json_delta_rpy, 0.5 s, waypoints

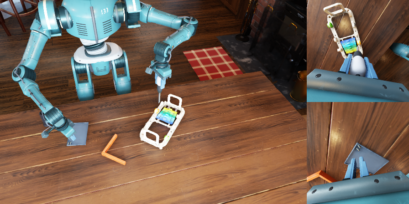R 506 -208 48, -12 17 -98, -83 -56 0, 11. L 437 269 248, 0 -1 -100, -95 -31 0, 34. Base. Camera 1309 -23 1074, -66 20 -72, 26 96 2

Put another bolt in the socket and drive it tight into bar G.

{"right": {"position": {"x": 16.9, "y": -34.1, "z": -14.5}, "rotation": {"roll": -10.1, "pitch": -6.3, "yaw": 6.6}}, "left": {"position": {"x": 2.3, "y": 33.5, "z": -44.9}, "rotation": {"roll": 0.2, "pitch": -0.1, "yaw": 0.0}, "grip": 0.00}, "base": {"forward": -0.1, "left": -0.2, "turn_left": 0.0}}
